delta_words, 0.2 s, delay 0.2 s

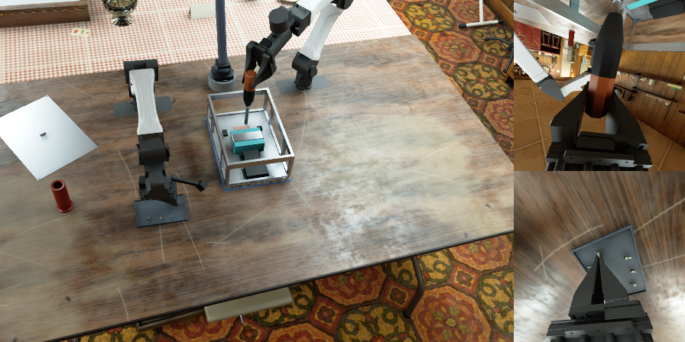R -128 1295 902, 5 100 1, 1 1 -100, 2. L 75 1083 1218, -58 33 -75, 79 0 -61, 34. Camera 2071, 7 78 63, 100 -9 0

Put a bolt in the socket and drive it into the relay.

R right 0 close 2 L left 27 up 6 near 25 tipaway 0 close 10
